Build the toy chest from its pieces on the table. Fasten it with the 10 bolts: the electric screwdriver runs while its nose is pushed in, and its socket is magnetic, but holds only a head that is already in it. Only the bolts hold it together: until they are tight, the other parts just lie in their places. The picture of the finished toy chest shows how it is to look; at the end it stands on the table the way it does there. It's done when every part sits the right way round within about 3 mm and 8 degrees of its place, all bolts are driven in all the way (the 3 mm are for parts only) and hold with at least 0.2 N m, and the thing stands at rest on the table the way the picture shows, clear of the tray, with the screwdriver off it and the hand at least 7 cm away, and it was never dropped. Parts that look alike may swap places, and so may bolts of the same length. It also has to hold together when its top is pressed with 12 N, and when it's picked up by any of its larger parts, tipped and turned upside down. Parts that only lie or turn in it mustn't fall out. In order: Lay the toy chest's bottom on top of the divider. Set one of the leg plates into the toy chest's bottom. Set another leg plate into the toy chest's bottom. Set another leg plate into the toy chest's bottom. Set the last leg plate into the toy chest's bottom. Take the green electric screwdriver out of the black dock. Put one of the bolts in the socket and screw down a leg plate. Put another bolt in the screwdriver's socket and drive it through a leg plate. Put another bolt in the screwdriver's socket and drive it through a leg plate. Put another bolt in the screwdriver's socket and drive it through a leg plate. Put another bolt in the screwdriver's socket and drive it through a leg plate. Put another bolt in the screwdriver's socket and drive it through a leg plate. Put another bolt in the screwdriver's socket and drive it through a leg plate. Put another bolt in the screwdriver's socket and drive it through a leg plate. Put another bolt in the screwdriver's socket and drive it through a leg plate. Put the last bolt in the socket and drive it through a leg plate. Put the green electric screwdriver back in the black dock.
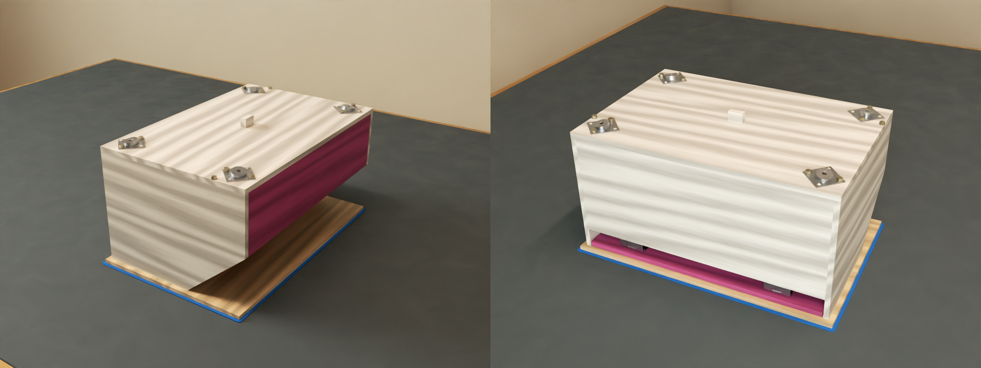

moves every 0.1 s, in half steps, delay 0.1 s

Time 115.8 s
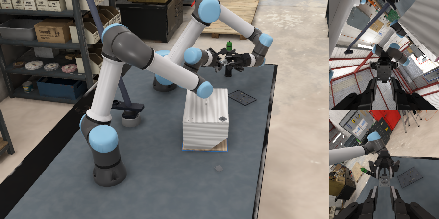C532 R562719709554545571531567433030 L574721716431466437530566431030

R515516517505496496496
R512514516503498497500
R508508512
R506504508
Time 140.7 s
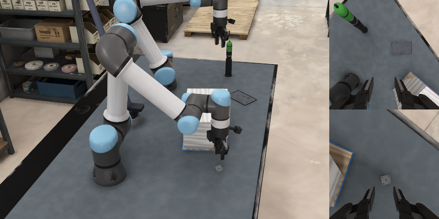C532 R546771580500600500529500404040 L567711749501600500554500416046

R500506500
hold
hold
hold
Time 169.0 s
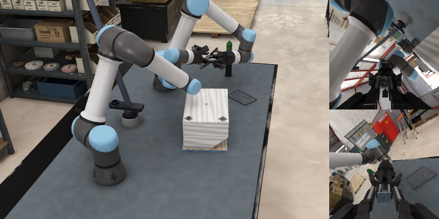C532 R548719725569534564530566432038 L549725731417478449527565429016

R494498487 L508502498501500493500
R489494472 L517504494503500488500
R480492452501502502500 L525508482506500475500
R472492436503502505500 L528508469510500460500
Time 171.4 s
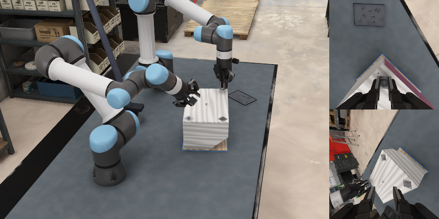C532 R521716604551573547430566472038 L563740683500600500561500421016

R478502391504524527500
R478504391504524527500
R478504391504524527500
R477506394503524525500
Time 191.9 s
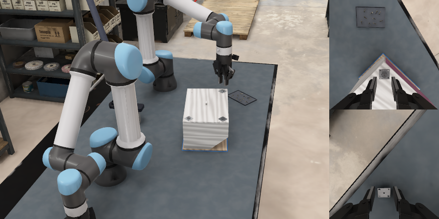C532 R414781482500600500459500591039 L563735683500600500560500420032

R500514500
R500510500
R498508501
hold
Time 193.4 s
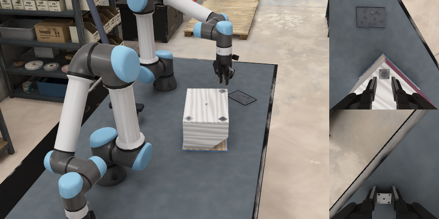C532 R413785483500600500459500591030 L563735683500600500560500420032

R500500500500500500497
hold
R500500500500500500492
hold
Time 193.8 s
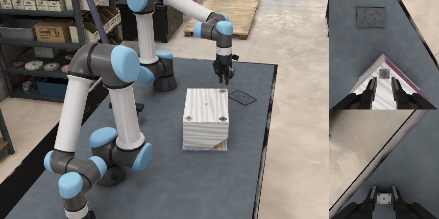C532 R413785483500600500459500591030 L563735683500600500560500420032

hold
R500500500500500500504
hold
hold
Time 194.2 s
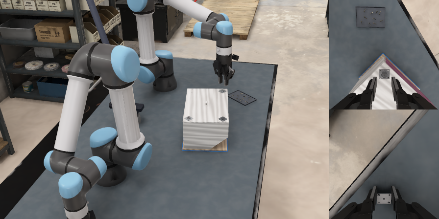C532 R413785483500600500459500591030 L563735683500600500560500420032

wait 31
R502494499502498499500 L498494496
R505484502 L496486491498502501500
R509468505505490497500 L489474481495508503500
R518450509511478495500 L477464464490518502500
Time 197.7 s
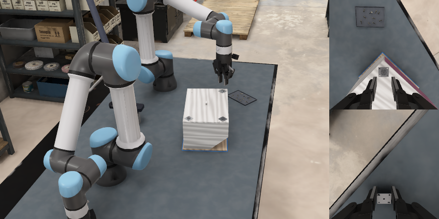C532 R415781483501600501456499590030 L562732681499600498558499419032

R529438515520466491500 L466458445485528505500
R540430524526452486500 L458460429477538506500
R549428530532442479500 L453464418472546506503
R555432534534438473500 L444470409468552506503
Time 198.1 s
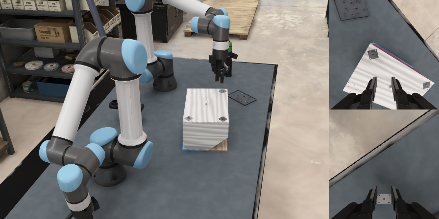C532 R423767488507598519428491569030 L553724667494599484534487407033

R561440536536438468500 L444476407467554504497
R564442539533438462500 L442482403463552502500
R566444542533440456500 L441482402460552499500
R569448543531442453500 L444484403458550495500
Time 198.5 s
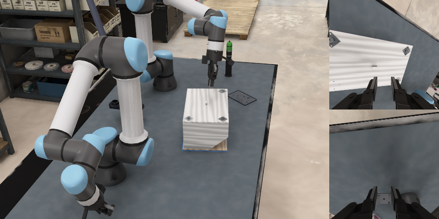C532 R436754496515588546404502528030 L541719646483592465497464407030

R568452541530446451500 L446486404459548493500
R568452541528448447500 L446490404456548490500
R567454544526452442500 L445492406455544488503
R569456545526454437500 L440492404454544486500
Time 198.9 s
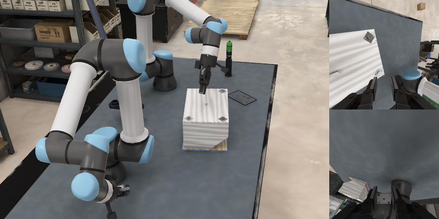C532 R451744506522569569407536492030 L529717625474580446463440429033

R569458545525460435500 L441490406453542484495
R568460546524464434500 L441490406451538481500
R565460549523468432500 L443494405450536479500
R565462554522472428500 L443500405450534479500
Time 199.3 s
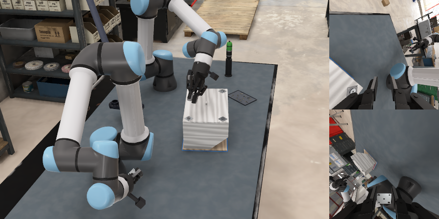C532 R465735516527545585439576479030 L516715605466565432438430465028

R565466558523478425500 L447506410454528482500
R562468562523482425500 L450508417462520485500
R558470563520488425500 L459510431473514490503
R557472566520492425500 L468512446484508494503
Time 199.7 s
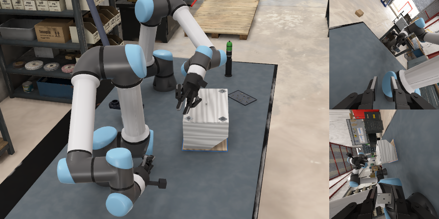C532 R479728529530516594492599486030 L506716587461550423426433494032

R554476570520498425500 L480510463490502498495
R552480573519502423500 L486508475
R547482573516506426500 L494506487498500501500
R543484575517510432500
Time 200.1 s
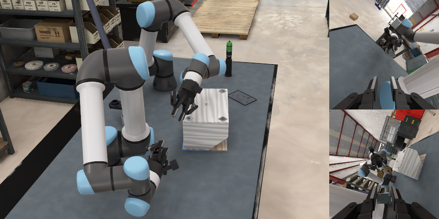C532 R490724545529486595545589499030 L502718581460548422425434498027

R540486576517512441500
R535492570513510457500
R530496561506508471500
R524498551502506486500
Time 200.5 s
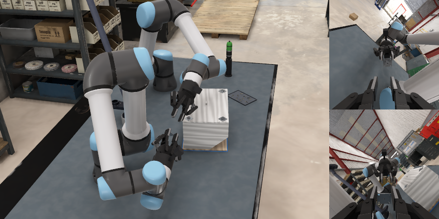C532 R498721560527467590573568503030 L502718581460548422425434498027

R516498539502502495500
R509500524
R506500513
R503500505
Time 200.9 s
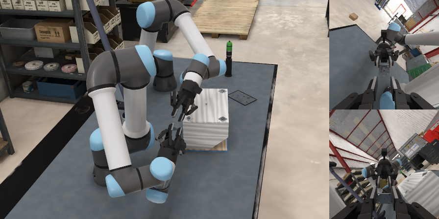C532 R500721566527466590575566503030 L502718581460548422425434498027

hold
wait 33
L499502498
L497504495
L493508490501500502503
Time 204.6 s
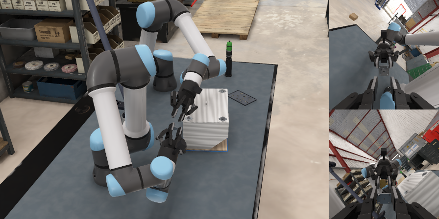C532 R500721566527466590575566503030 L502718581460548422425434498027

L491514485
L488518479501500502495
L488516479
L490512483
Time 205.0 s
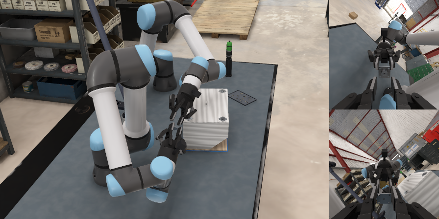C532 R500721566527466590575566503030 L500721577459548422426433498027

L493506490
L497502493
hold
L500502500
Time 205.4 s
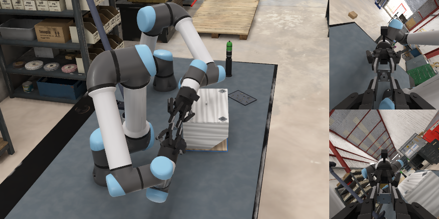C532 R500721566527466590575566503030 L499722575459548422426433498026

hold
hold
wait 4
L499500498
L498502496
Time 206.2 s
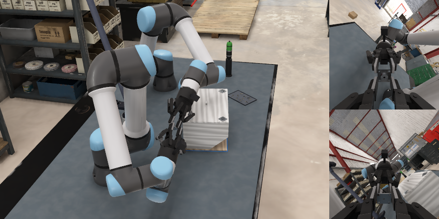C532 R500721566527466590575566503030 L499722575459548422426433498026

L497504495
L497504495
L497502495
L498500496
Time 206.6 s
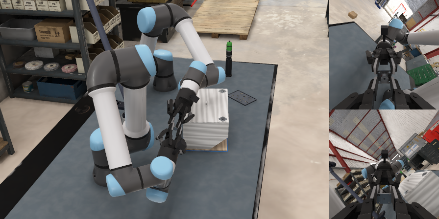C532 R500721566527466590575567503030 L498723574459548422426433498026

L500500500
hold
hold
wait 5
L500500500500500500495
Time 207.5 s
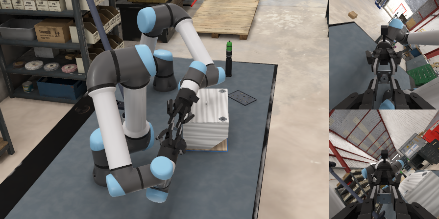C532 R500721566527466590575567503030 L498723574459548422426433498026

hold
hold
L499498498500500500494
hold
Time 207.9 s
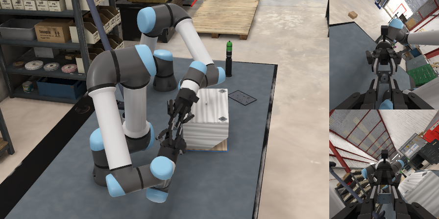C532 R500721566527466590575566502030 L498723574459548422426433498016

L500500500
hold
L500500500500500500492
hold
hold
